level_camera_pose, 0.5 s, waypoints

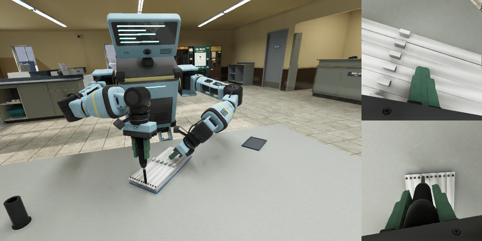R -157 319 568, -3 99 -10, -93 1 36, 34. L -61 433 742, -66 69 28, 41 2 91, 0. Base. Camera 474, -1 32 95, 100 4 0
R461580392497599490407501536034 L485608436434569528541502591000 B500500500

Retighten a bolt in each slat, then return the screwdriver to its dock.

R461581392496599490407500536000 L485609436434569528541502591000
